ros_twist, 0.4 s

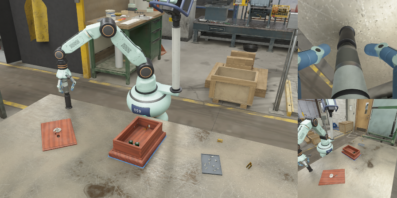R 263 -449 140, 0 2 -100, 50 -87 -1, 61, tips 0 -39 147, 33 19 146, -33 19 147. Base. Camera 1560 698 907, -82 -34 -45, -39 92 2

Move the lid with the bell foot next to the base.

twist: {linear: {x: -0.002, y: 0.002, z: 0.117}, angular: {x: 0.00, y: 0.00, z: 0.00}}
gripper: {position: 0.061}
thumb: {thumb_x: 0.000, thumb_y: 0.000, thumb_z: 0.000}
index: {index_x: 0.000, index_y: 0.000, index_z: 0.000}
middle: {middle_x: 0.000, middle_y: 0.000, middle_z: 0.000}
cmd_vel: {linear: {x: 0.000, y: 0.000}, angular: {z: 0.000}}
